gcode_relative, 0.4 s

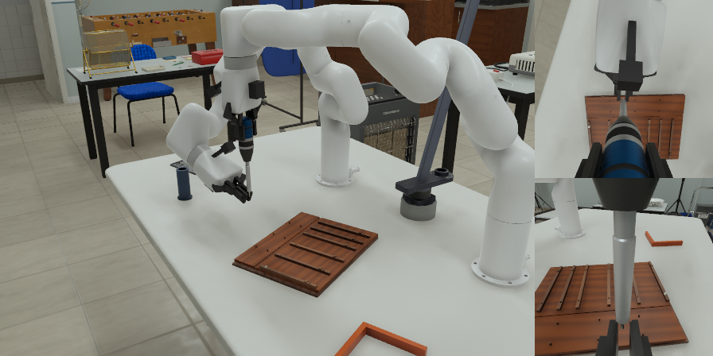R 499 -133 137, -31 87 -38, 94 34 0, 10. L 493 -110 318, -3 0 -100, -91 -41 2, 37. Camera 1018 978 688, -44 -81 -39, -88 48 -3

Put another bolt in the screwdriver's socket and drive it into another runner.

T1 G91 G1 X1.7 Y-4.8 Z1.9
T2 G91 G1 X0.0 Y0.0 Z0.0 A0.0 B0.0 C0.0 S27.5
